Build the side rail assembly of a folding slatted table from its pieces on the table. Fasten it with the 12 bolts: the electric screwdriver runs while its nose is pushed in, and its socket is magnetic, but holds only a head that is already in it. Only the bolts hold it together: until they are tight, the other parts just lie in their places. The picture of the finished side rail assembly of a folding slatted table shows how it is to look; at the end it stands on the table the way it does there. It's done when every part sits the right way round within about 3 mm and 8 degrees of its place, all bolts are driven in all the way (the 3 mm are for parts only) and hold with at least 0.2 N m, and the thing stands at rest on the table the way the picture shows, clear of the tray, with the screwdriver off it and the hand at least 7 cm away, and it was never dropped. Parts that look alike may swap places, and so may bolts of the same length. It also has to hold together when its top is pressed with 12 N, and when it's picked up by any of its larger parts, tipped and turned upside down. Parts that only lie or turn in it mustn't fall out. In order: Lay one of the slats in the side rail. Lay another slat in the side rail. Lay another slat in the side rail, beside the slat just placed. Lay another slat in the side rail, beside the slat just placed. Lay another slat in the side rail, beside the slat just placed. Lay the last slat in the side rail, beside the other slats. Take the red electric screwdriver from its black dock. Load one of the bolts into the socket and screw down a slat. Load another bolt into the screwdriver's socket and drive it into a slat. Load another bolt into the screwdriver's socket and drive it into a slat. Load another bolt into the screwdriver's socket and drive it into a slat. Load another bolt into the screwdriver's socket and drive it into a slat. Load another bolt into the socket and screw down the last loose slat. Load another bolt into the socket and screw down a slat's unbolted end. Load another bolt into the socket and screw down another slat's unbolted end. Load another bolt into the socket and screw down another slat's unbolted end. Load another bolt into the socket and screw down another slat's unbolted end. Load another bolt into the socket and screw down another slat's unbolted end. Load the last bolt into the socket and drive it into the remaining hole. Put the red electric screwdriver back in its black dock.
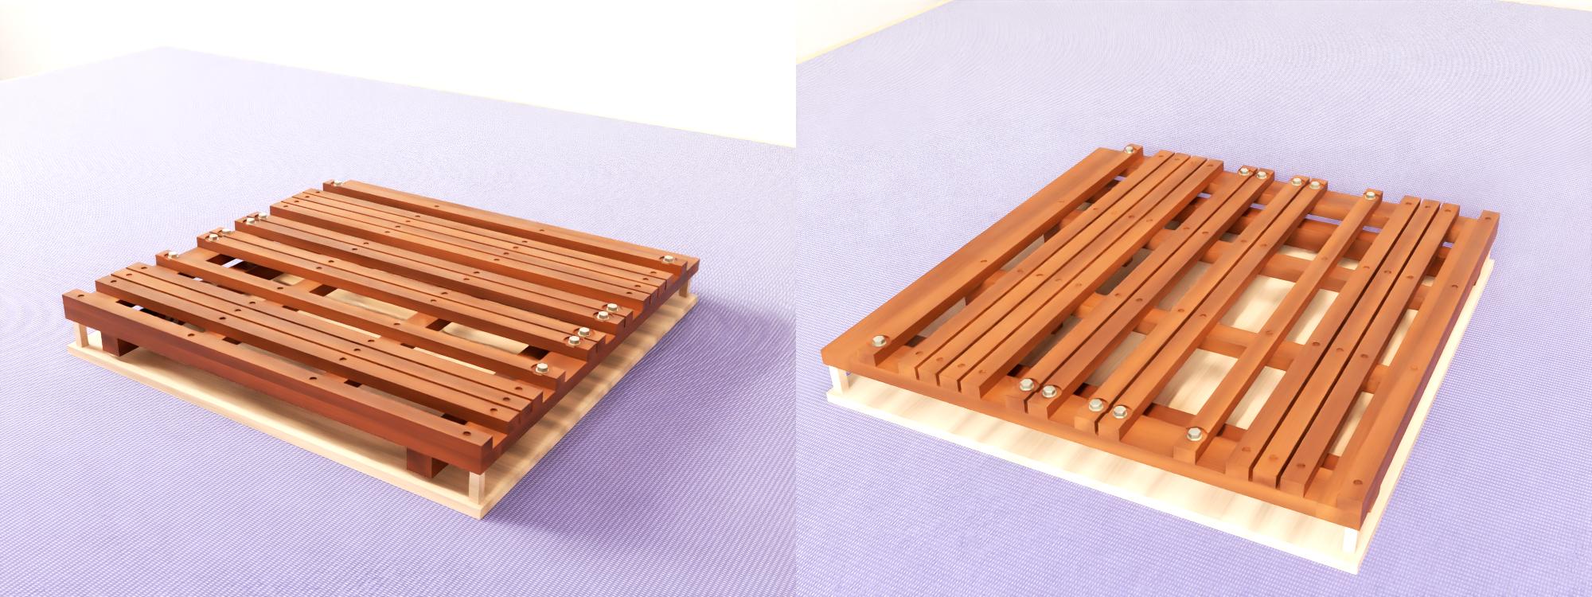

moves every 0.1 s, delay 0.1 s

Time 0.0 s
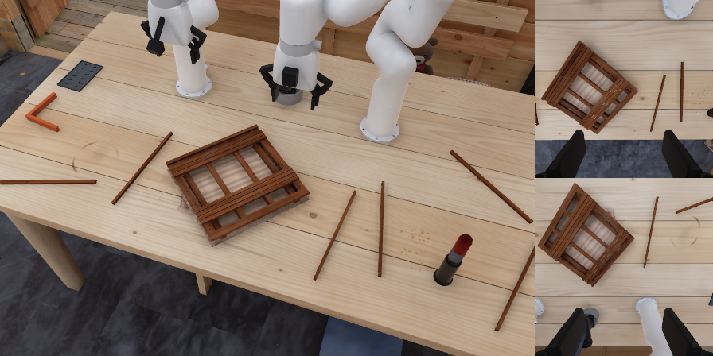C552 R443696499500600500406500533089e409653597 L516704464500600500594500467089e606646522

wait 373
L500500500500500500460
L502501499500497500460
L504503497500493500460
L507506493500487500460
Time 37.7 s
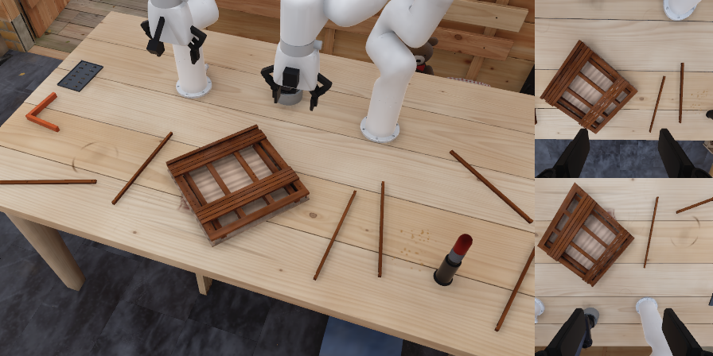C552 R443696499500600500406500533089e409653597 L517704464500600500595500470077e606646522

L510509491500480500460
L514512488500474500463
L516514486500470500500
L517517484500467500500
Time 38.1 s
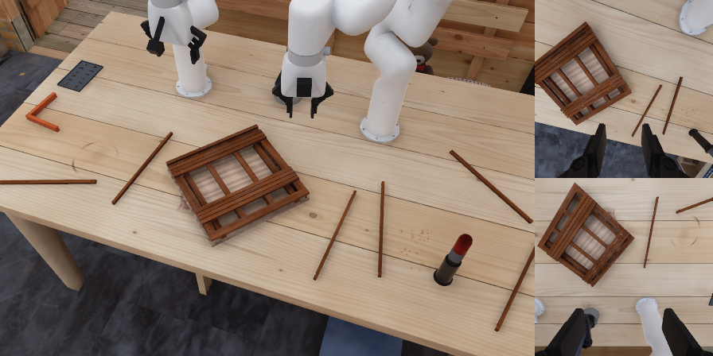C552 R443696499500600500406500533089e409653597 L522708459500600500600500502040e606646523

L516518484500468500500
L516519485500468500500
L517521485500468500500
L517521486499468500500
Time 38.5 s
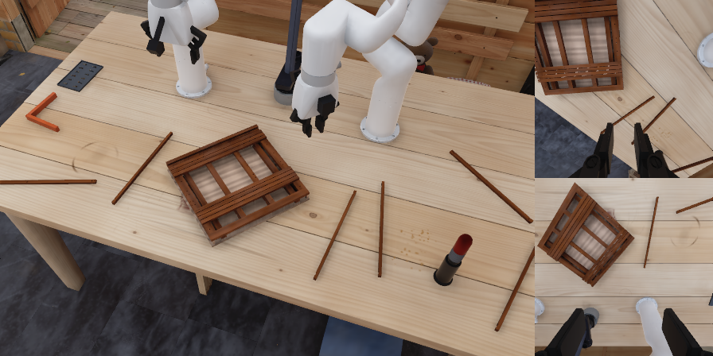C552 R443696499500600500406500533089e409653597 L529716453500600500587499548026e606646525

L518522486499467500500
L516522486500468500500
L517524485500468500500
L517524485499468500500
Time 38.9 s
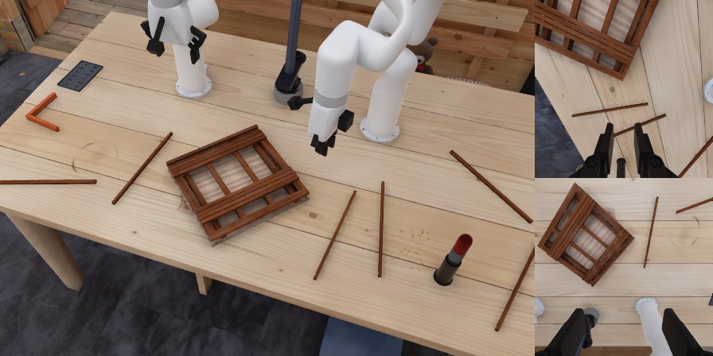C552 R443696499500600500406500533089e409653597 L536726446501600500554499584026e604646527

L518525485499468500500
L517527486500468500500
L517527486500468500500
L517528486499467500500
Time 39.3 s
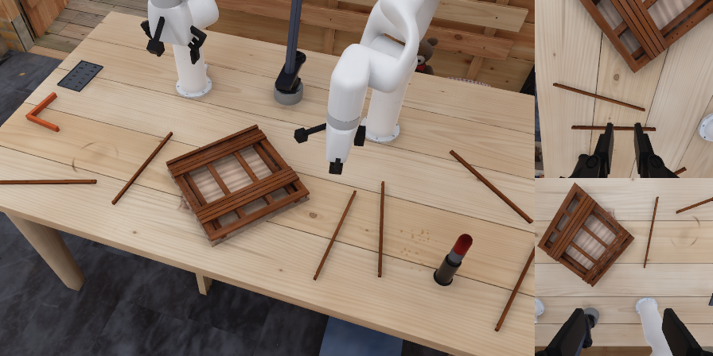C552 R443696499500600500406500533089e409653597 L543737440500600500509500600026e601645525

L517528487499468500500
L517529486499468500500
L516529485499468500500
L517531485500467500500
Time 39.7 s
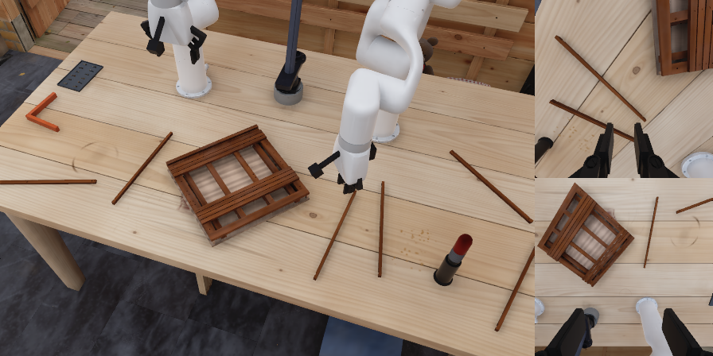C552 R443696499500600500406500533089e409653597 L551749434500600500461500592026e596645521

L517531486500469500500
L517530486499470500500
L515529487499471500500
L513526489499475500500
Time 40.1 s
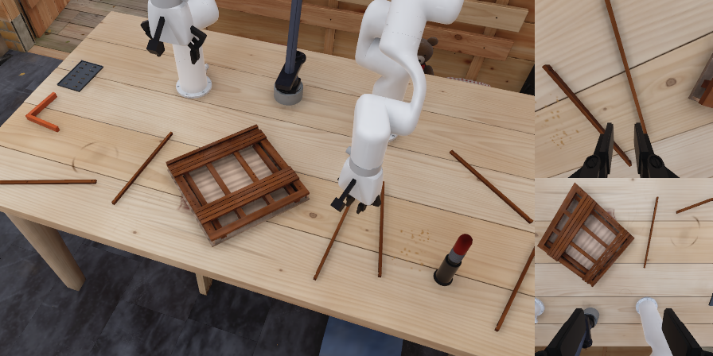C552 R443696499500600500406500533089e409653597 L558763428500600500423500564026e589645512

L509519493499483500500
L505510496499491500500
L503505499500496500500
hold
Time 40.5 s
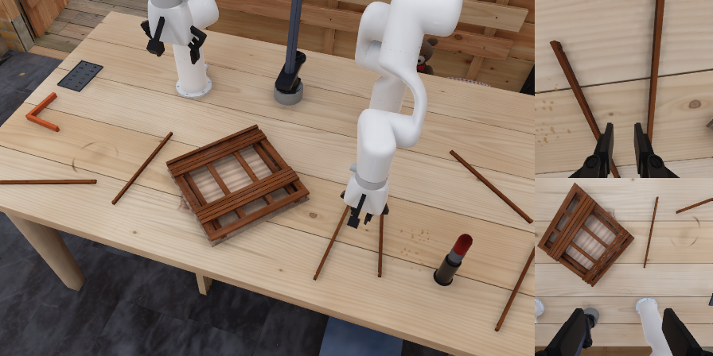C552 R443696499500600500406500533089e409653597 L561770425500600500411500545026e585646506

hold
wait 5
L500500499
hold
L500500500
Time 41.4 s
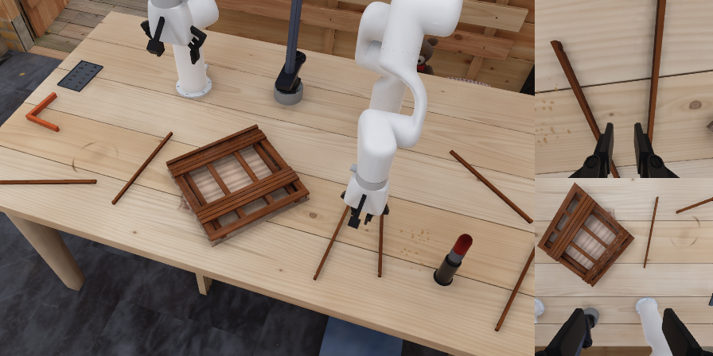C552 R443696499500600500406500533089e409653597 L561770425500600500411500545026e585646506

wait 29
L497501498
L494503497
L487505493
L482506489
